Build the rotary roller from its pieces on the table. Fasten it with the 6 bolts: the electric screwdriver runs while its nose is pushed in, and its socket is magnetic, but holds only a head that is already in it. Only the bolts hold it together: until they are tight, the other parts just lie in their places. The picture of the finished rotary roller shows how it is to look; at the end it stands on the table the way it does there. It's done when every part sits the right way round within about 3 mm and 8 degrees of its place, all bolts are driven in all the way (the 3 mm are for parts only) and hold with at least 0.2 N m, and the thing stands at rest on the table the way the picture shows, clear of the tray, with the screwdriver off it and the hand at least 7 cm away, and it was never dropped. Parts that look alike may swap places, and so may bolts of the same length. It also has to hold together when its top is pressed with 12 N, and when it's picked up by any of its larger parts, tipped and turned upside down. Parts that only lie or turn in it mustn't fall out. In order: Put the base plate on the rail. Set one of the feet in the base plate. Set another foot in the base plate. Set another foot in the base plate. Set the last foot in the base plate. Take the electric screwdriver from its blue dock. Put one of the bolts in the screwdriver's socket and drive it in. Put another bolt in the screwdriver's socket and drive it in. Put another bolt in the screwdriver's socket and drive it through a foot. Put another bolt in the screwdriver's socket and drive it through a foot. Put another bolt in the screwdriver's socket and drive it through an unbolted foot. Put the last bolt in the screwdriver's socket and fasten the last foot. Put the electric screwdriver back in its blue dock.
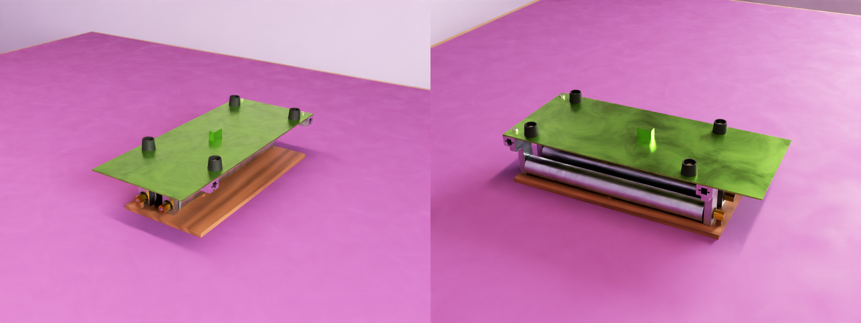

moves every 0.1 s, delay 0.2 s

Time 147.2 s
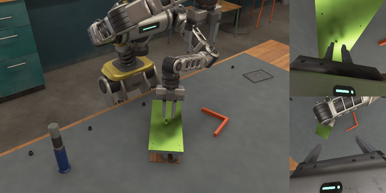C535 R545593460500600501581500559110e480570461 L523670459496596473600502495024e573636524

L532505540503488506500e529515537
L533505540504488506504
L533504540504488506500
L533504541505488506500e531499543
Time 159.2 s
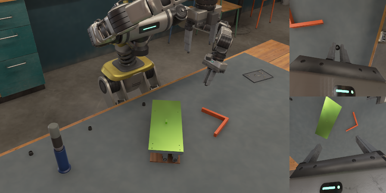C535 R545593460500600500581500559110e480570461 L573672520471594482448500585014e608635598

L469495459499490501500
L469495458499490501500
L467495458499490501500
L467495459499490501500
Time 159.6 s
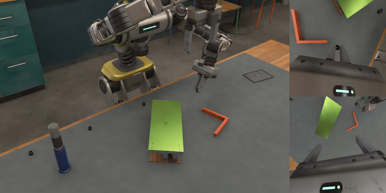C535 R545593460500600500581500559110e480570461 L559670503473594477436500577014e604644575

L468495460498490501500
L469496461498491501500
L473500466499492501500
L478504472499493501500
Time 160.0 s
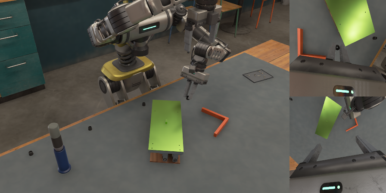C535 R545593460500600500581500559110e480570461 L545668485476593473425500567014e596646554

L485509481
L492512489499498500500
L497511495
L499508499
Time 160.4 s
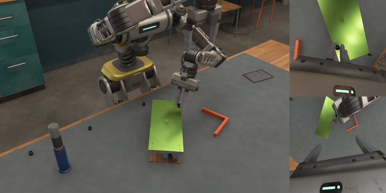C535 R545593460500600500581500559110e480570461 L534670473478593470419500559014e587647542

L500505500
hold
hold
hold
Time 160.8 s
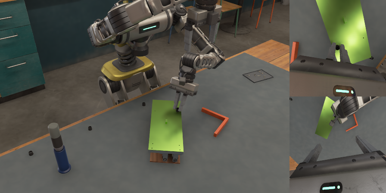C535 R545593460500600500581500559110e480570461 L534673472478592469419500558014e586648543

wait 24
L500501500
L500502500
L500503500
hold
L500502500
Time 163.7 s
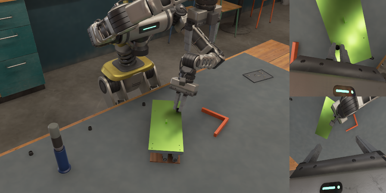C535 R545593460500600501581500559110e480570461 L534674472478592469419500558014e586648543

L500502500
L500502500
hold
hold
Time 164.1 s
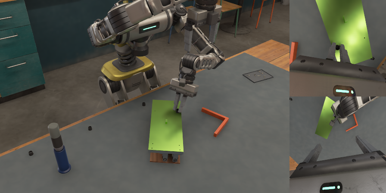C535 R545593460500600501581500559110e480570461 L534675472478592469419500558014e586648543

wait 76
L500501500500500500514
L500501500500500500511
hold
hold
